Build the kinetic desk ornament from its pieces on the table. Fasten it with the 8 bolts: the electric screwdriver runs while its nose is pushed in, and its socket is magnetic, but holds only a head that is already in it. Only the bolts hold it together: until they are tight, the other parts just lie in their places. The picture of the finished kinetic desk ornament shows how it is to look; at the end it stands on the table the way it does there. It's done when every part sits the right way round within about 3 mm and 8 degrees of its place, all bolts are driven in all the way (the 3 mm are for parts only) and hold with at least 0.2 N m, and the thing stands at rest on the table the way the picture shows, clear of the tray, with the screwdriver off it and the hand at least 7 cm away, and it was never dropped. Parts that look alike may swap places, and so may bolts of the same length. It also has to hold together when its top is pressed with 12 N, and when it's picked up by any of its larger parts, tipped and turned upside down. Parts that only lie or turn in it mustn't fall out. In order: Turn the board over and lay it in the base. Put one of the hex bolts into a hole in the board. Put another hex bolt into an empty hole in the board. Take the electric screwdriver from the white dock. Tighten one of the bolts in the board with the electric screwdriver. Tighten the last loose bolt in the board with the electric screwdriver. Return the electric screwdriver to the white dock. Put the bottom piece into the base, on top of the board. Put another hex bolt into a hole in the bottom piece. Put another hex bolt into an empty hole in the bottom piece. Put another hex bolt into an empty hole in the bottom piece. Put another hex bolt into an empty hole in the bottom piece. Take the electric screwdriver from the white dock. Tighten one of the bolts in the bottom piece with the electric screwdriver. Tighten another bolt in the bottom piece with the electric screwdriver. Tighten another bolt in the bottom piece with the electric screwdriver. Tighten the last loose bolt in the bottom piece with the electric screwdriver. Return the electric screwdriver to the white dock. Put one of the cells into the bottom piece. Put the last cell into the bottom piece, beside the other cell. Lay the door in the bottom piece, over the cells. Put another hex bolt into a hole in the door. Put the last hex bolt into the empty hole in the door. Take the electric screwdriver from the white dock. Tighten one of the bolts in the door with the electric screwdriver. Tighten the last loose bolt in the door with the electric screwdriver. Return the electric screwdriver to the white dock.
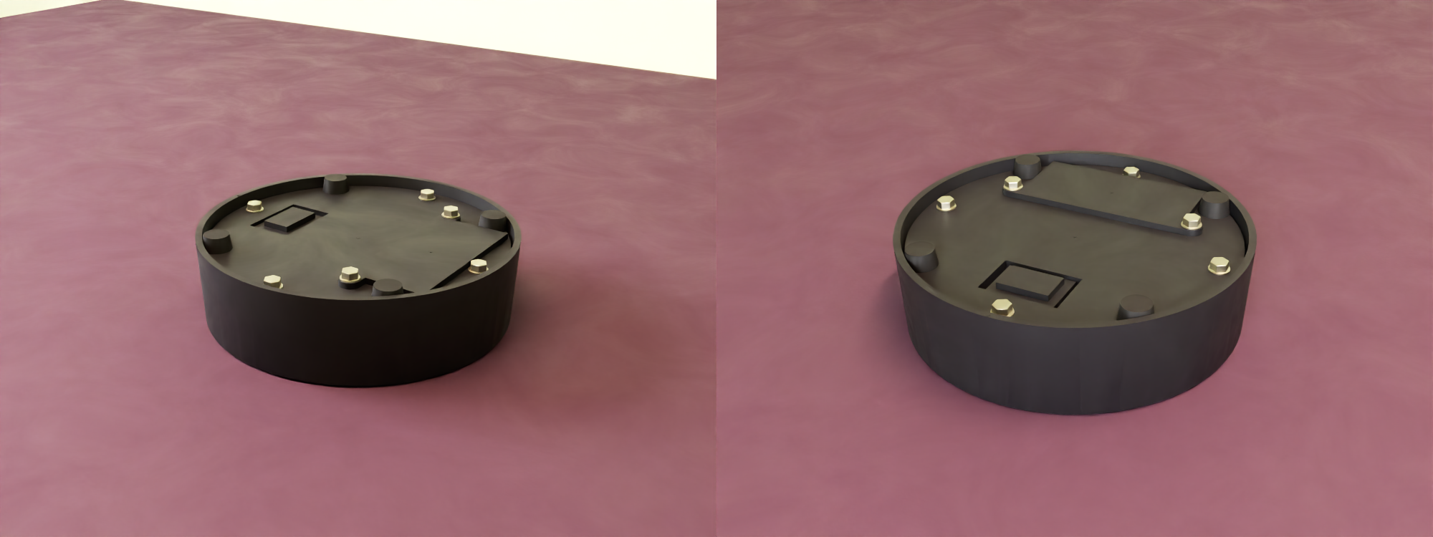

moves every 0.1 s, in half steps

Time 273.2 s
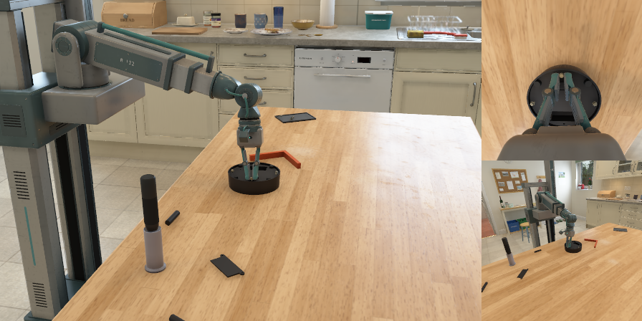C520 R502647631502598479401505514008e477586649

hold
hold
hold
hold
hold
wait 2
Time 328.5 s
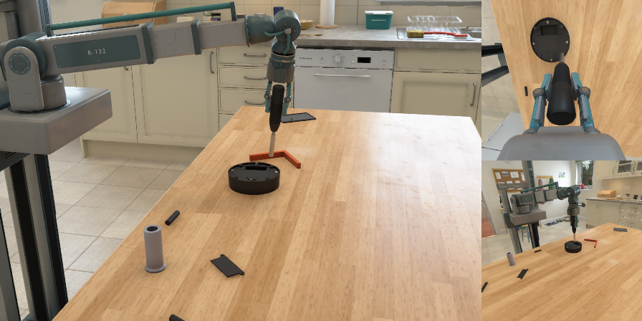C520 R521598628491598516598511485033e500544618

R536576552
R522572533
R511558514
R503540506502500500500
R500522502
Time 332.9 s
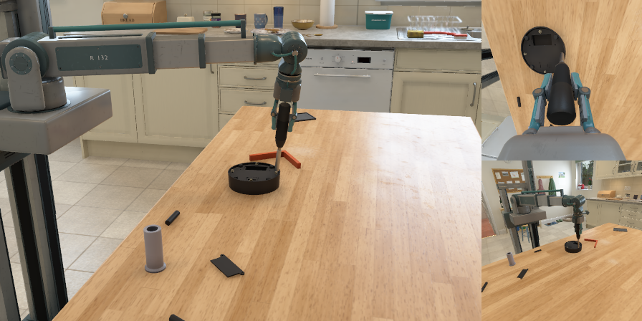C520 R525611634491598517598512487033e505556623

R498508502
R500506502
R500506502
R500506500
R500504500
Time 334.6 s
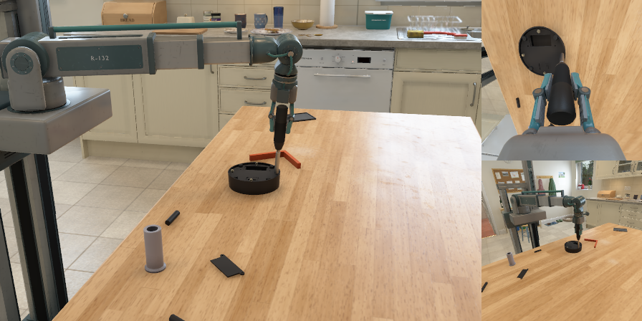C520 R523614637494599511599507486033e501558629

R482518534476500490500
R485520527480500491500
R489524518
hold
hold
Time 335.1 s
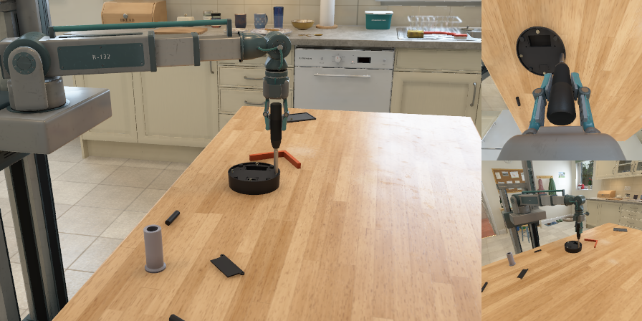C520 R520613641501600499599499486033e496557639

R500526502498500502500
R498526502
R496526501
R496526501
R496526501
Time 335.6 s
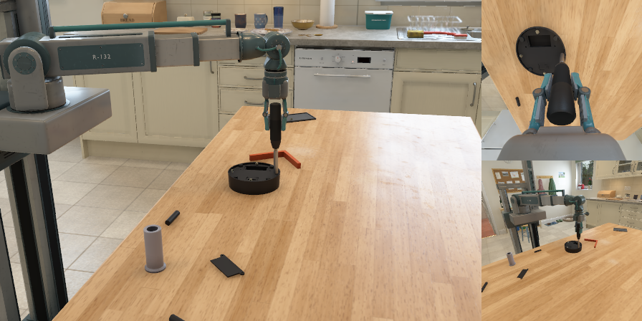C520 R520614642501600498599498486033e495558639

R496526501
R494526501
R494528501
hold
hold
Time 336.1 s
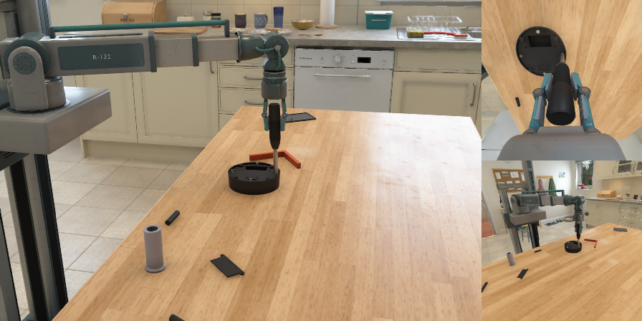C520 R519614642502600498599498486033e494558639

R496528501
hold
hold
hold
hold
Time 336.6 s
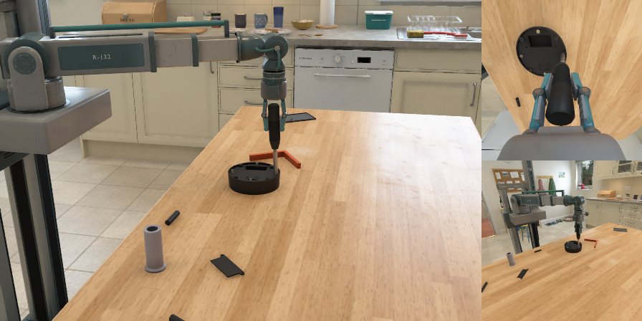C520 R519614642502600498599498486033e494558639

hold
hold
hold
hold
hold
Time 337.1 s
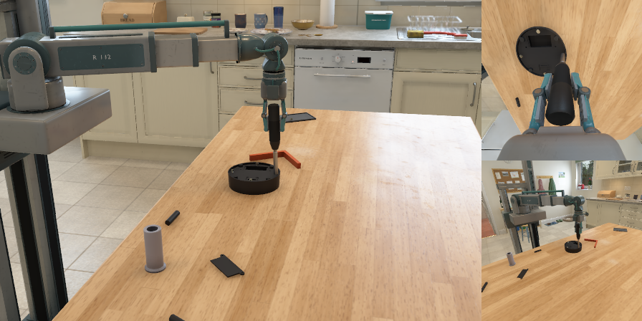C520 R519615642502600498599498486032e494558639

hold
hold
hold
hold
hold
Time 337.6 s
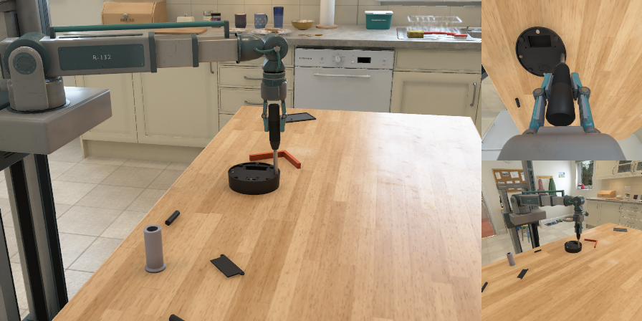C520 R519615642502600498599498486032e494558639

hold
hold
hold
hold
R492516501500500500500
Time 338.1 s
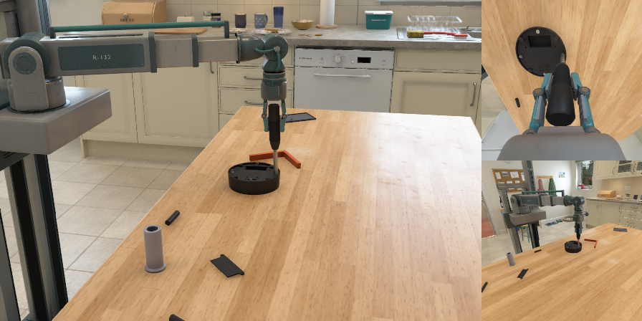C520 R519615642502600498599498486032e494558639

R486506503498500490500
R472504505496500476500
R457506510494500465500
R445510512492500457500
R441512511493500450500
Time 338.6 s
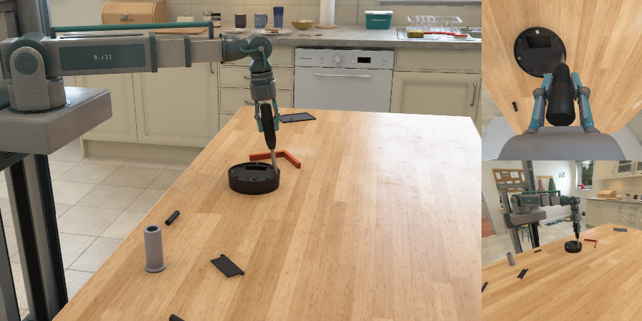C520 R514615643517598495597483486032e480559641

R441516509493500452500
R447516508494500458500
R460512505496500468500
R476504502
R490492500
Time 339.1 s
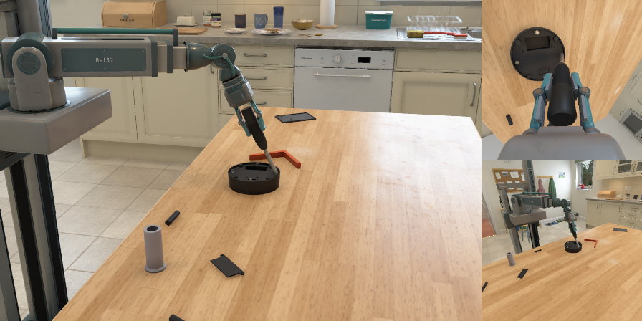C520 R505617644542590492589457487032e457564643

R498484500
R500480500
hold
R498490500
hold
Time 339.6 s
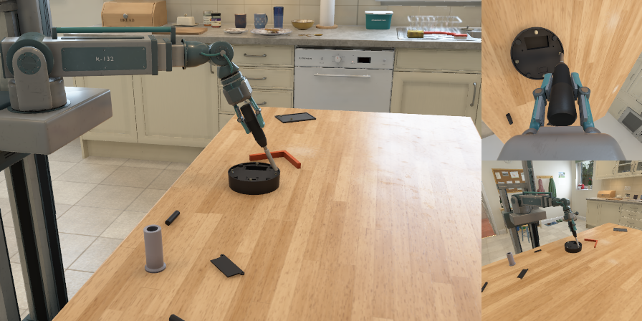C520 R504614644543590492589457487032e456562643

hold
hold
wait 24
R500496500
R498480498
R494460499501500504500
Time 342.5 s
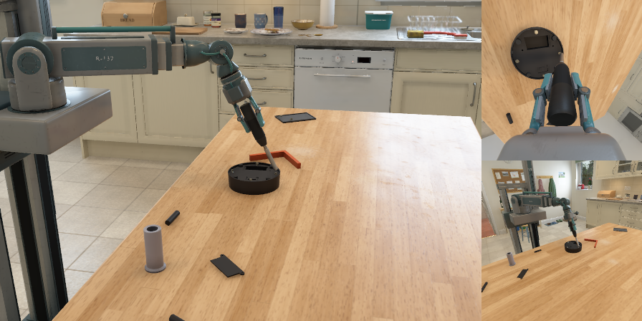C520 R504613644543590492589457487032e456562643

R476446502503500516500
R456446506505500528500
R439458511507500537500
R429472513508500543500
R427486513508500545500
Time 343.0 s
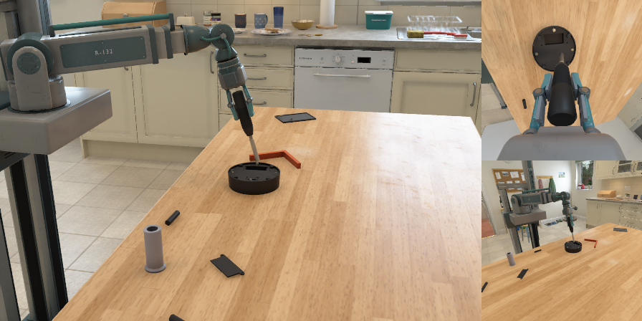C520 R495605646525597495596475486032e457553643

R431498511508500543500
R445512508506500535500
R460524505505500526500
R476528502
R488526500
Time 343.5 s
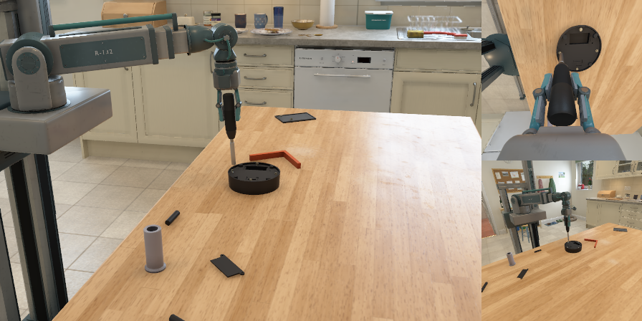C520 R487608647506600498599494485032e459553642

hold
R498508500
R500502500
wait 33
R498500500
R498502500
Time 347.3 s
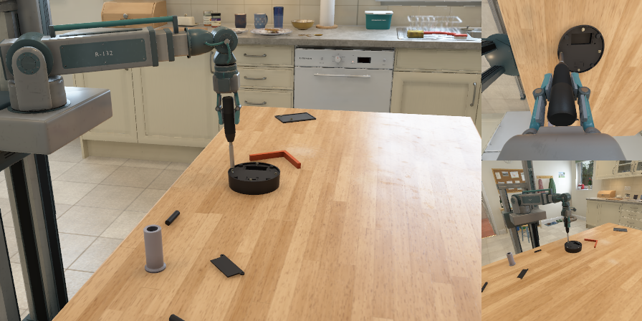C520 R486610647505600499599495485032e459555642

R498506500
R498506500
R498506500
R500506500
R500508502
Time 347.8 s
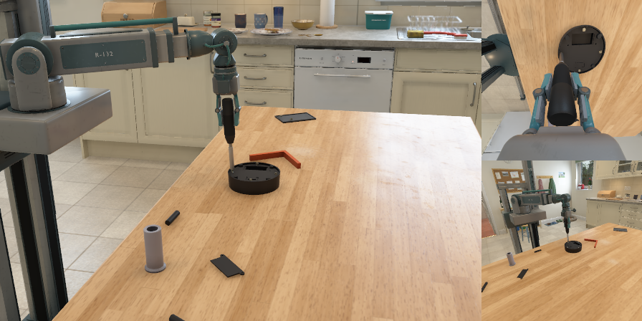C520 R486611647505600499599495485032e459556642

R500508502
hold
hold
R500504500
R500504500500500502500
